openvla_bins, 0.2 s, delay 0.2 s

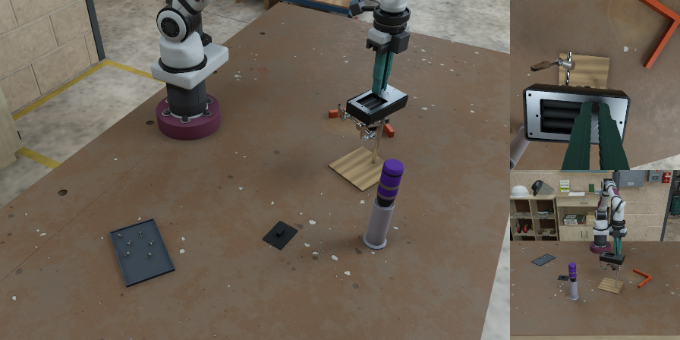R 270 -181 1048, 3 74 67, 79 -42 44, 7. Camera 767, 1 -75 -66

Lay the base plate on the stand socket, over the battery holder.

128 130 129 126 126 131 1
